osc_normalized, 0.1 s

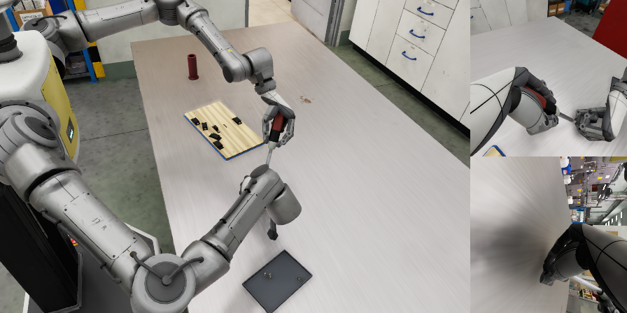R 614 -204 11, 53 52 -67, -70 71 0, 0, tips 19 44 122, 20 55 123, 7 48 70, -11 46 62. L 674 -131 138, -42 -43 -80, -89 36 27, 19, tips 15 -30 134, 26 -66 135, 8 -66 135, -11 -47 60. Base. Camera 327 -848 794, 22 70 -67, 95 -30 0

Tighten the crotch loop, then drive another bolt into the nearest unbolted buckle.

[0.000, 0.000, 0.000, 0.000, 0.000, 0.000, 0.99, 0.000, 0.000, 0.000, 0.000, 0.000, 0.000, 0.000, 0.000, 0.000, 0.000, 0.000, 0.000, 0.000, 0.000, 0.000, 0.000, 0.000, 0.000, 0.92, 0.000, 0.000, 0.000, 0.000, 0.000, 0.000, 0.000, 0.000, 0.000, 0.000, 0.000, 0.000, 0.000, 0.000, 0.000]
